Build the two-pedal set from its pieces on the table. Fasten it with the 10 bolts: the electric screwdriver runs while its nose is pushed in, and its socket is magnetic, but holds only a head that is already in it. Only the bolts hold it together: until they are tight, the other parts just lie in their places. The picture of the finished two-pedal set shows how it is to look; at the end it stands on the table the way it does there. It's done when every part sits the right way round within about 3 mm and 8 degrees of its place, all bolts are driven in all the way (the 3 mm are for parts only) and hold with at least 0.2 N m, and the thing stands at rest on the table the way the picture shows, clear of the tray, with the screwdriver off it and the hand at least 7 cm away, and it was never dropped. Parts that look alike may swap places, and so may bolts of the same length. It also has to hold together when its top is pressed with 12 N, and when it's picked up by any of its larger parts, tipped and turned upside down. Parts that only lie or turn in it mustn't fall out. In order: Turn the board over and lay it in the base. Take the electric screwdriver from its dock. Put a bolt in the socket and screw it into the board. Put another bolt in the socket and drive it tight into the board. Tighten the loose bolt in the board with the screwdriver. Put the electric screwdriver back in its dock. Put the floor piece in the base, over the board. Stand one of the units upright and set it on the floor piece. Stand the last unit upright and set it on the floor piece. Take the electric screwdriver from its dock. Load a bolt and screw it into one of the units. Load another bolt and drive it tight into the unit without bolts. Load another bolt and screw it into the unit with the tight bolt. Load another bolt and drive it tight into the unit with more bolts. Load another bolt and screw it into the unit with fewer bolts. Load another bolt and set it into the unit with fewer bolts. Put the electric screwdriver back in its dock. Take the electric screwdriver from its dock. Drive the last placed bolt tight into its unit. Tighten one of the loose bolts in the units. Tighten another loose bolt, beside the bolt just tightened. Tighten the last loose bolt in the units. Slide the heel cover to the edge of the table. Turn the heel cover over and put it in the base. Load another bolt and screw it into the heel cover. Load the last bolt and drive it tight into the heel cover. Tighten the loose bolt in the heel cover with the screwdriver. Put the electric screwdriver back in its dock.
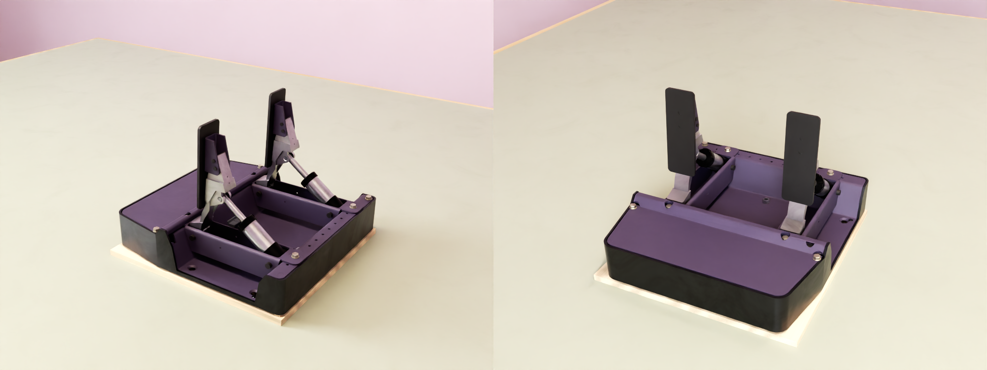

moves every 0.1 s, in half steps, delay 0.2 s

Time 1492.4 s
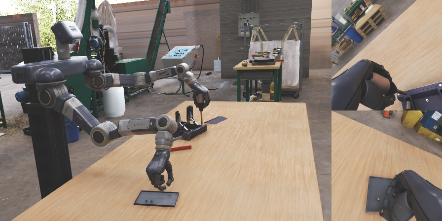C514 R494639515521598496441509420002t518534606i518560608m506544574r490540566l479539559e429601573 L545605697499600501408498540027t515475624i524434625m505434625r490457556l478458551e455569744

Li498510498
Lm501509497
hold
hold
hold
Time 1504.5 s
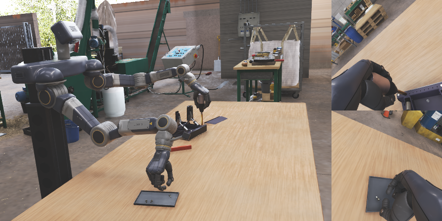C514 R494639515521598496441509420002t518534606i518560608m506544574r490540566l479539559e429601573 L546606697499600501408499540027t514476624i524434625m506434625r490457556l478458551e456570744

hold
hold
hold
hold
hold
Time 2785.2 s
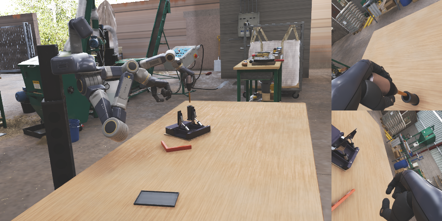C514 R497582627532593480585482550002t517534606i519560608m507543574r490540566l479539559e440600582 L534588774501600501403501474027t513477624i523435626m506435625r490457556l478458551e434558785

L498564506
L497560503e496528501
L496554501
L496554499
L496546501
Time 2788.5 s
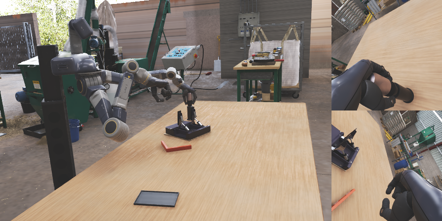C514 R497581627532593480585482550002t517534606i519560608m507543574r490540566l479539559e440600582 L534616776501600501404501473033t513481625i525432627m506432626r490457556l478458551e431572785

Lt501503500m500492499r500502507l501503504
L498500499t501500500i499497500l501501505
Lt501498500i500501500m500500499r500500504
Lt501503500i500496500m500495500r500500502l500500503
Lr500500502
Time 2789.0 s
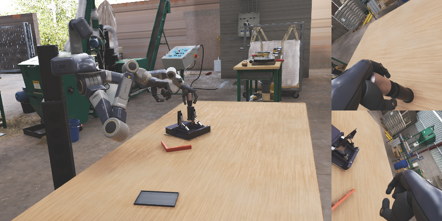C514 R497582627532593480585482550002t517534606i519560608m507543574r490540566l479539559e440600582 L534617776500600501404501473048t514485625i524422626m506422625r490459563l479461556e431572785

Ll500500502
Lm500499500r500500502l500500502
L497484501r500501501
L497460501r500501501e505476504
L497438501
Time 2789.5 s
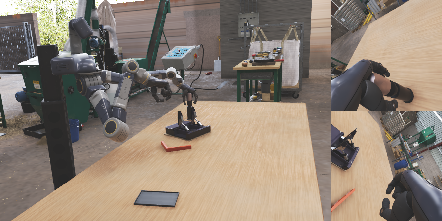C514 R497582627532593480585482550002t517534606i519560608m507543574r490540566l479539559e440600582 L534616776500600501404501473055t515488625i524418626m506418625r490459565l479461559e431572785

L500426500
L498420499
L496418499
L496428499e508458494
Re497500501 L499446497
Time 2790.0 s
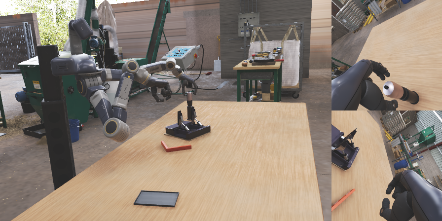C514 R497582627532593480585482550002t517534606i519560608m507543574r490540566l479539559e441600582 L534596777501600501404501473056t515488625i524418626m506418625r490460566l479461560e433562786

L499468497
L498490499
hold
hold
hold
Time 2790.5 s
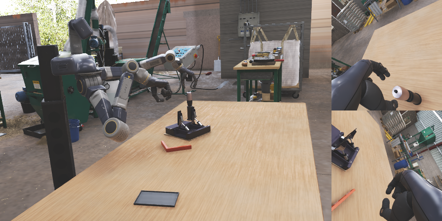C514 R497582627532593480585482550002t517534606i519560608m507543574r490540566l479539559e440600582 L534589776500600501404501473056t515488625i524418626m506418625r490460566l479461560e434558785

hold
hold
hold
hold
hold
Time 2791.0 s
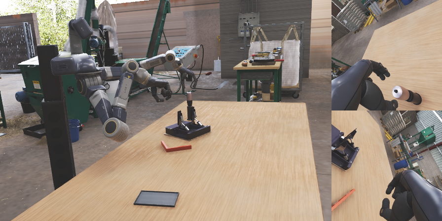C514 R497582627532593480585482550002t517534606i519560608m507543574r490540566l479539559e440600582 L534589776500600501404501473056t515488625i524418626m506418625r490460566l479461560e434558785

hold
hold
hold
hold
hold
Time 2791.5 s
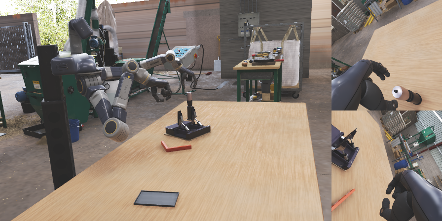C514 R497582627532593480585482550002t517534606i519560608m507543574r490540566l479539559e440600582 L534589776500600501404501473056t515488625i524418626m506418625r490460566l479461560e434558785

done
